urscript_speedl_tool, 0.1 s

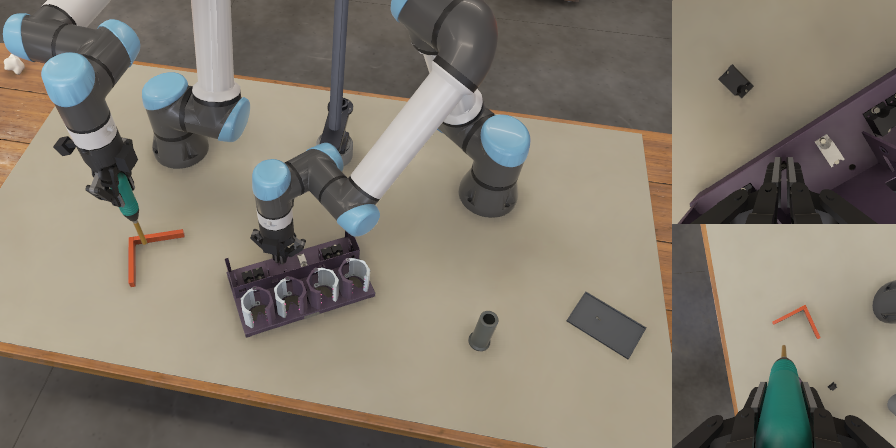R -409 916 746, 2 100 0, 27 -1 96, 36. L -126 1203 783, 0 100 0, 97 0 -24, 5. Camera 2011, 0 81 59, 100 0 0

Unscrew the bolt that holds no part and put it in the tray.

speedl(in_tool([0.000, 0.000, 0.000, 0.00, 0.00, 0.00]), a=5) # right
rq_move(176) # right
speedl(in_tool([0.000, 0.000, 0.000, 0.00, 0.00, -1.85]), a=5) # left
rq_move(253) # left
